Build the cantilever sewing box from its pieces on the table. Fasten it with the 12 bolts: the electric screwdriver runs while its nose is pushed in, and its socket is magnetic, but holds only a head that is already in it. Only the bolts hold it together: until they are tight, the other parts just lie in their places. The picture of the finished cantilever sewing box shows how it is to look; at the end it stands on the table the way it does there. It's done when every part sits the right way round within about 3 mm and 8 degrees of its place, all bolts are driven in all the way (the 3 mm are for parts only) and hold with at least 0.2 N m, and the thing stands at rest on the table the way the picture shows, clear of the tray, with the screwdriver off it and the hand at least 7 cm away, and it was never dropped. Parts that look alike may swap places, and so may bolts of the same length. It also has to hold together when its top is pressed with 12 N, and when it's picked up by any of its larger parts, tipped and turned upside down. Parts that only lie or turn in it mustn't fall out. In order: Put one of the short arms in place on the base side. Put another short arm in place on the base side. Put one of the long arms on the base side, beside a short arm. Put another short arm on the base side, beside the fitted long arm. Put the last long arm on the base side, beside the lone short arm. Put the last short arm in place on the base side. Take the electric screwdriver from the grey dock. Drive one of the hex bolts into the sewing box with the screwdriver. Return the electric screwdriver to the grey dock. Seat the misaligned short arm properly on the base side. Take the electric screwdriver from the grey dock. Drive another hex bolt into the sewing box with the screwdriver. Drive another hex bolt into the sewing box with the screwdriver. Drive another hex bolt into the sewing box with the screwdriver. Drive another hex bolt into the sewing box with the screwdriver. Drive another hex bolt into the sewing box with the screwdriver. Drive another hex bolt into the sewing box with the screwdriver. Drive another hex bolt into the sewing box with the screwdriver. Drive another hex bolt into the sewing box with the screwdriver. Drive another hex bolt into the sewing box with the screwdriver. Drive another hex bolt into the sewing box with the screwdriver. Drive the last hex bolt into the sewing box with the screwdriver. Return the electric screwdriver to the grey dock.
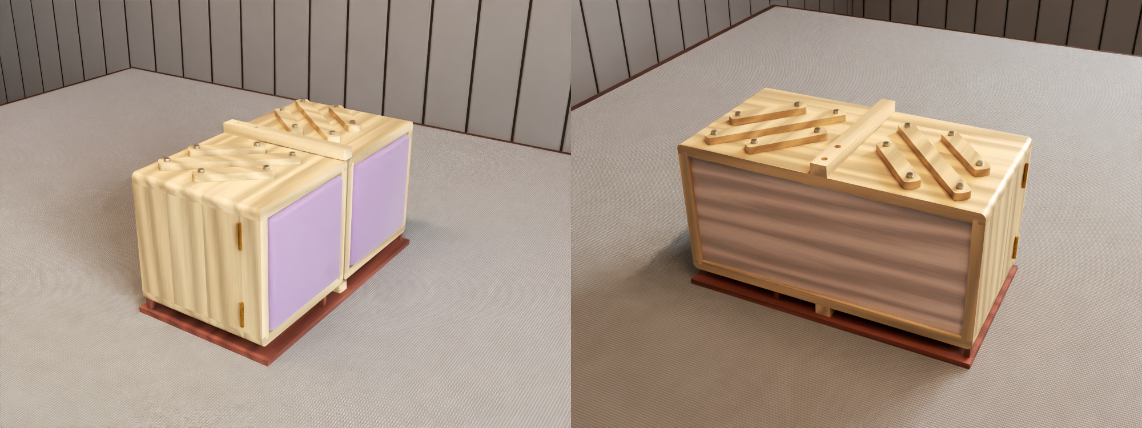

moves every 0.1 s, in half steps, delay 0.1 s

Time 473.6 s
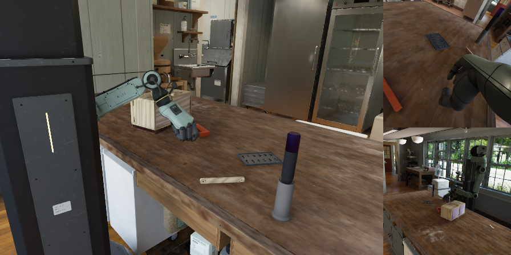C519 R498593485511595529572512431014t522533628i524580631m508552589r487549580e388564463

R507500478500506500500 B500500440
R504500482500504500500 B500500437
R504500486498504499500 B500500436
R501500491 B500500436
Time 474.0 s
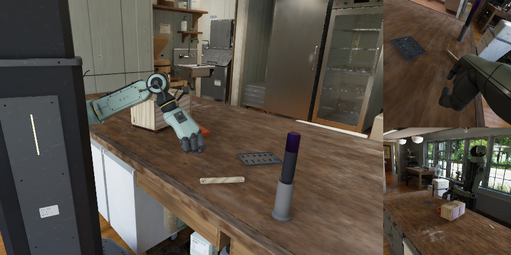C519 R505593458517595526555513417014t522533628i524580631m508552589r487549580e393564462

B500500437
R499500502 B500500440
R500500507500498500500 B500500444
R501500510 B500500449
